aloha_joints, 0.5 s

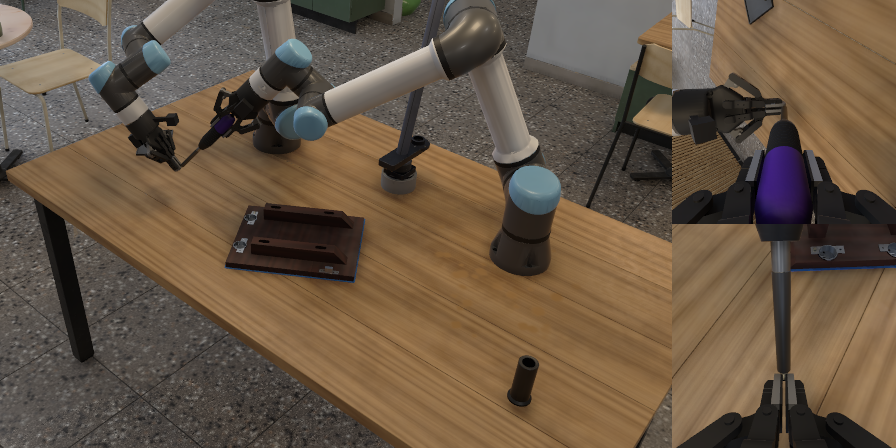R joints -29 8 117 94 73 26, 466 -409 870, -29 50 -82, 87 50 0, 2. L joints 54 27 93 162 87 86, 391 -286 997, 35 -57 -75, -38 64 -67, 32. Camera 1465 943 1866, -63 -50 -59, -64 77 4
[0.941, 0.463, 1.627, 2.820, 1.513, 1.496, 0.37, -0.502, 0.148, 2.035, 1.640, 1.269, 0.461, 0.02]

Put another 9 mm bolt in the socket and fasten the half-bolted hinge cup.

[0.942, 0.467, 1.627, 2.830, 1.508, 0.940, 0.25, -0.505, 0.143, 2.038, 1.634, 1.268, 0.458, 0.00]
